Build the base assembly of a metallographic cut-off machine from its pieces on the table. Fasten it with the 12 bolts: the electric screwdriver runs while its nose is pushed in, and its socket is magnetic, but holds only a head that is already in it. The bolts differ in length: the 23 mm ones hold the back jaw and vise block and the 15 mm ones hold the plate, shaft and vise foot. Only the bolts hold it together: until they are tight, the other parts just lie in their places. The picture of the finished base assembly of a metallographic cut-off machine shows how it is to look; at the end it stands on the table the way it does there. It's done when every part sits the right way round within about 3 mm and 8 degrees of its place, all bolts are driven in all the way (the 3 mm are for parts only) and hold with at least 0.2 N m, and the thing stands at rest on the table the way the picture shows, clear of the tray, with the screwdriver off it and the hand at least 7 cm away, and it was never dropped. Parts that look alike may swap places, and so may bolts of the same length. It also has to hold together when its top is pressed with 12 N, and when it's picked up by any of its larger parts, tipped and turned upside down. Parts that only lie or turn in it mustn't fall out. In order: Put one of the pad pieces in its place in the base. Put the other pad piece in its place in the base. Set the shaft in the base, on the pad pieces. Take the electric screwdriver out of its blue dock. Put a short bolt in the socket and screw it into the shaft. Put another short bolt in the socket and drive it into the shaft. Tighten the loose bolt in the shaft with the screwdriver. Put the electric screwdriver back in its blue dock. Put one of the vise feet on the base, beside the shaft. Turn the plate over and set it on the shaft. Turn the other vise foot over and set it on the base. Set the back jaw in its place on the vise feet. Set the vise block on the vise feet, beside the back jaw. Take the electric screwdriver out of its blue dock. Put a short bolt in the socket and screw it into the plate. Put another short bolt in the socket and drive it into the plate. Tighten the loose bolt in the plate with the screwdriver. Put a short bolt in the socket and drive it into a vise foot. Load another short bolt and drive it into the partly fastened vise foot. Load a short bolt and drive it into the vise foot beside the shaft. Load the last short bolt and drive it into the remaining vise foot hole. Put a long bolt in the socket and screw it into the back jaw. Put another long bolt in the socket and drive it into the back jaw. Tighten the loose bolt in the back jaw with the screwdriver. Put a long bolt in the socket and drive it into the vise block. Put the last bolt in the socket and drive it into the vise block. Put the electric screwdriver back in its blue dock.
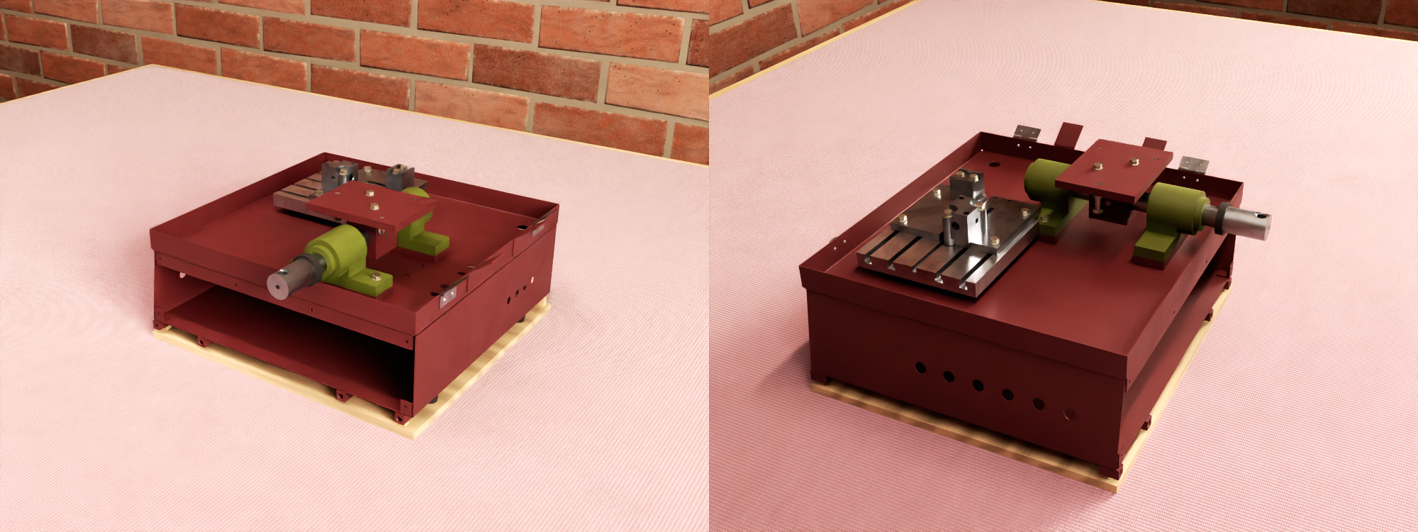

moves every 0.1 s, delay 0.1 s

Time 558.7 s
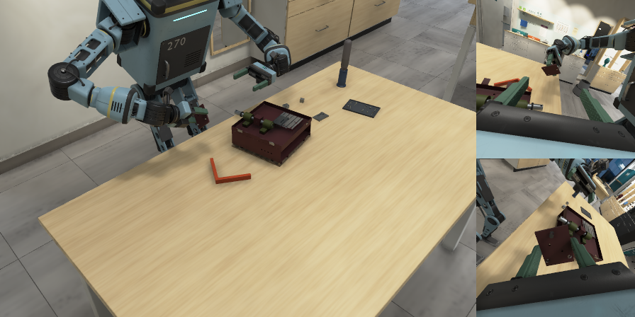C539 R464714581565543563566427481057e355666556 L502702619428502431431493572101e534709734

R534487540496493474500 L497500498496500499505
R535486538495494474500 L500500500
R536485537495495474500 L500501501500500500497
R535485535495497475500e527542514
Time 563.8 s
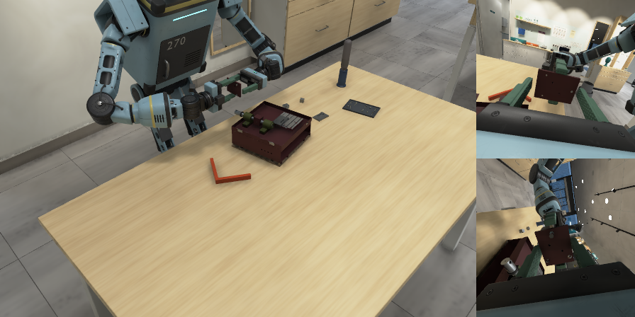C539 R493703613572501570500400500057e377698565 L493702612428499431431499572088e529713726

hold
L500500500500500500460
L500500500500500500460
L500500500500500500460
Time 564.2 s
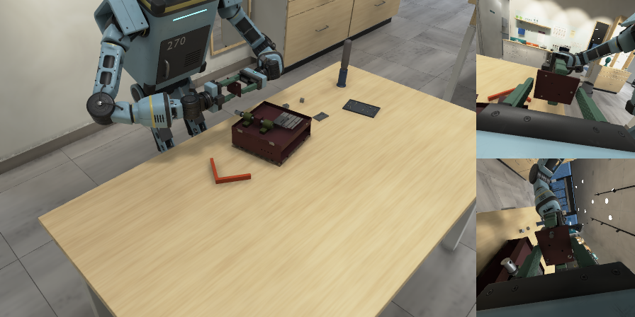C539 R493703613572501570500400500057e377698565 L492702611428499431431499572077e529714726

R500500500 L500500500500500500490
L500500500500500500490
L500500500500500500490
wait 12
R500500500500500500514
R500500500500500500510
hold
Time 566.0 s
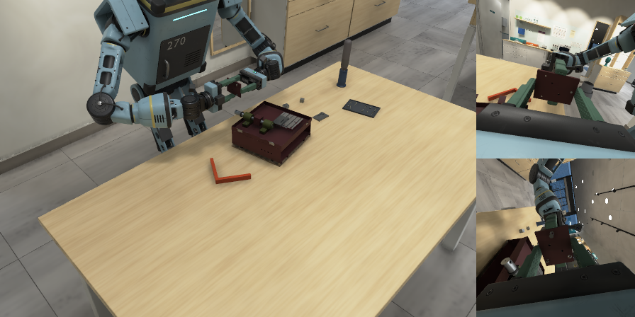C539 R493703613572501570500400500060e377698565 L492702611428499431431499572076e529714726

hold
R499500499
R494500495
R488499489500500500505
R483499483
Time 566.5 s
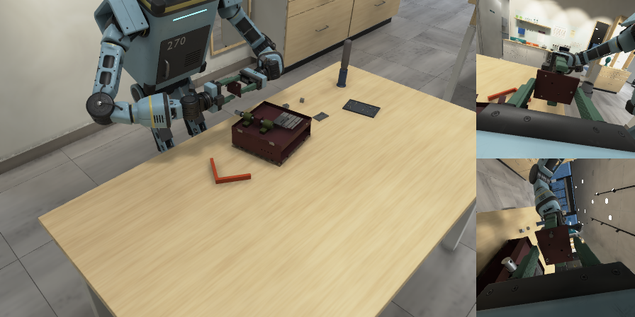C539 R492703612572501570500400500067e376698565 L493702611428499431431499572076e529714726

R480500481500500500505
R483501484e482499503
R488500489
R494500494
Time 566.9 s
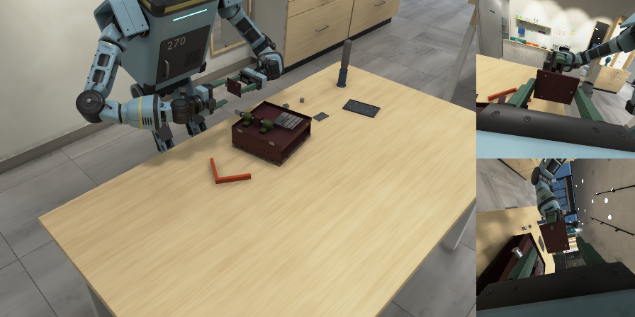C539 R484703604572501570500400501077e368696565 L492702611428499431431499572076e529714726

hold
R500501500
hold
hold
hold
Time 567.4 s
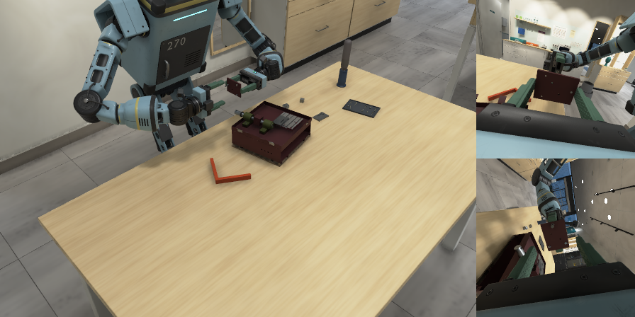C539 R483703603572501570500400501077e367696565 L492702611428499431431499572076e529714726

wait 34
R496499494497500503500 L502501498500500496500
R489499485493500507500 L504502495500500489500
R482497474488500513500 L506504492501501480500
R475495466483500518500 L509506490502503472500
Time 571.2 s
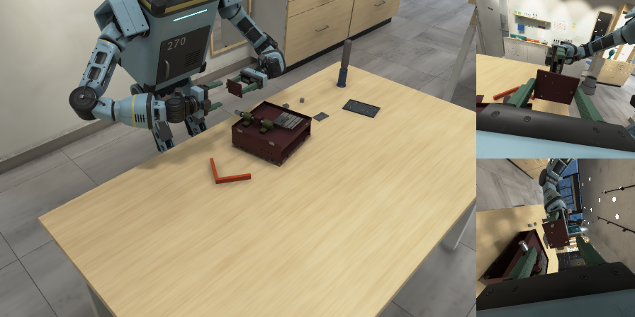C539 R480702599571511569508401508077e365691563 L494703610428508431431507573076e531712725

R470493459480500521500 L511506489502505468500
R468493455479500522500 L513506490502507467500
R466492454479499522500 L513506491503509467500
R463491454478499523500 L514506490504511468500
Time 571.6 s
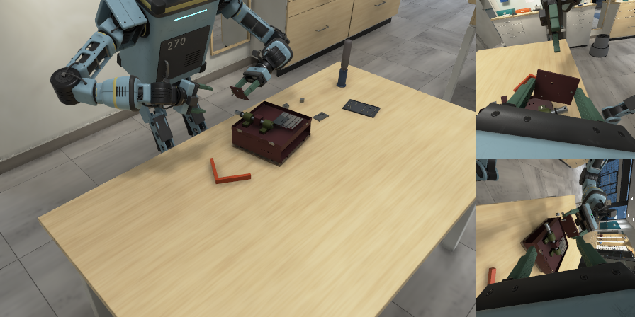C539 R467699580562551560537414536077e357671557 L498706606434543438448534579076e542700716

R462491454478500523500e495472497 L514506489505513469500
R463490453478500522500 L515506489505515469500
R463489453479500522500 L515505490506517470500
R464490453479500523500 L515504491508518472500
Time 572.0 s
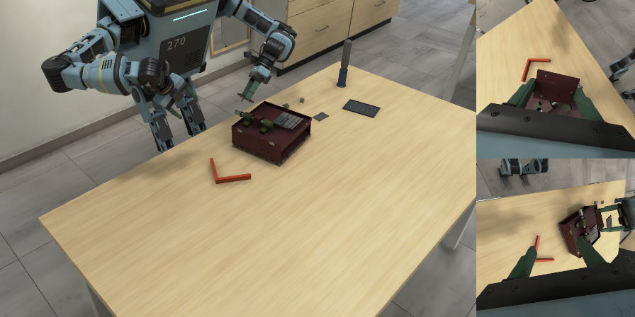C539 R451695560539584537560446559077e354659555 L504709601451575455485544589076e548688701

R465489454479499523500 L515502491510519473500
R467490455480499522500 L516502491511520474500
R473491463483499518500 L515502492512521476500
R481493474488499513500 L515502492513522478500
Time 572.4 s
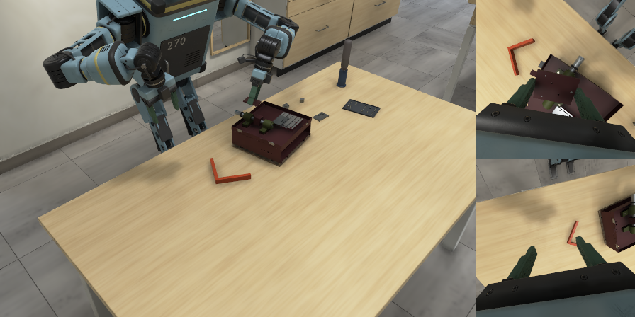C539 R436690540510599509572487568077e357655553 L511711597476595479528527592076e547674684

R489496485493499508500 L513506493512520481500
R496499495 L511513495510515486500
L508516498507509491500
L504514500503504496500
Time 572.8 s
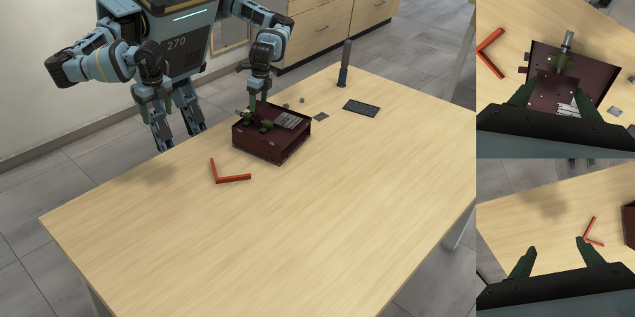C539 R432689535500600500572500569077e359653553 L517715595497600500555502583076e541666670

L500510500
L499507500500500500500
L499504499
R500500500
